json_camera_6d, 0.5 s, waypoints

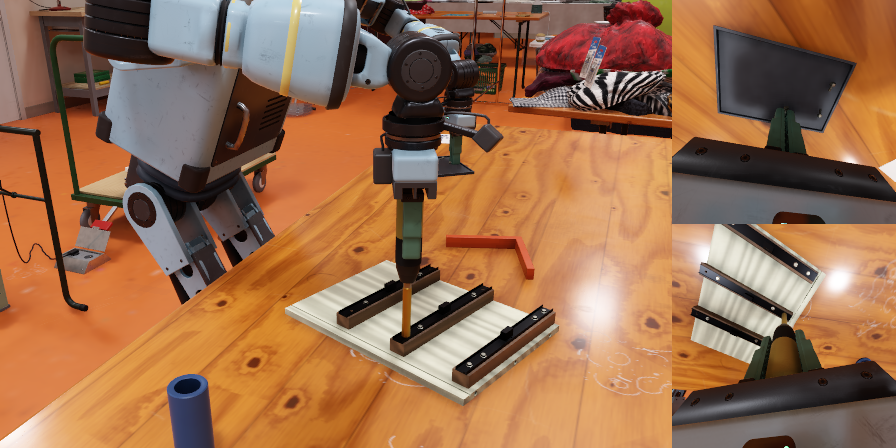R 90 21 787, 2 93 37, -4 37 -93, 32. L 297 -163 1630, 1 93 37, -23 -36 91, 2. Base. Camera 471, -2 -93 -37
{"right": {"position": [0.090, 0.021, 0.787], "rotation": [0.999, -0.001, -0.044, -0.041, 0.368, -0.929], "gripper": 0.032}, "left": {"position": [0.297, -0.163, 1.630], "rotation": [-0.974, 0.096, -0.205, -0.225, -0.356, 0.907], "gripper": 0.002}, "base": [0.000, 0.000, 0.000]}

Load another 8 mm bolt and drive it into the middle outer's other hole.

{"right": {"position": [0.089, 0.031, 0.789], "rotation": [0.999, -0.008, -0.048, -0.042, 0.368, -0.929], "gripper": 0.000}, "left": {"position": [0.298, -0.162, 1.629], "rotation": [-0.974, 0.095, -0.205, -0.225, -0.357, 0.907], "gripper": 0.000}, "base": [0.000, 0.000, 0.000]}
